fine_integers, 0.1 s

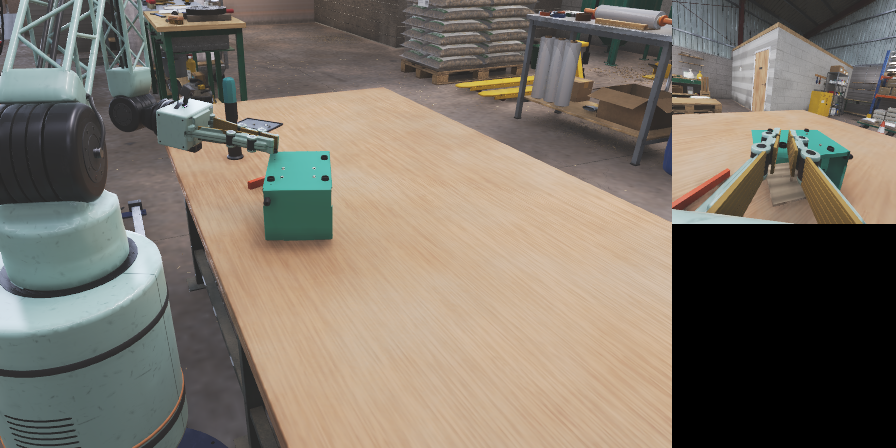R 457 -239 158, -26 -96 -12, -97 26 -1, 14. Base. Camera -652 -447 538, 89 4 -46, 5 -100 0
45730,-23922,15796,10818,-14262,9707,1447,0,0,0

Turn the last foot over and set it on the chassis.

45620,-23727,14997,10137,-13442,10033,949,-2,0,0
